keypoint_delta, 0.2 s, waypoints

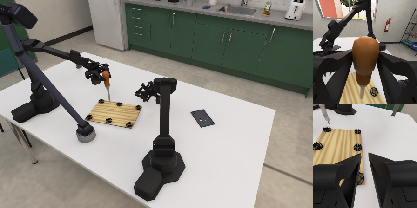R -123 758 1076, -81 48 34, 29 -18 94, 14. L -274 598 1001, 74 15 -66, -67 1 -75, 37. Camera 1633, 0 62 79, 100 0 0

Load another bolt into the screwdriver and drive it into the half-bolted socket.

R536499503514524491513520500 L508519476478498487481498471
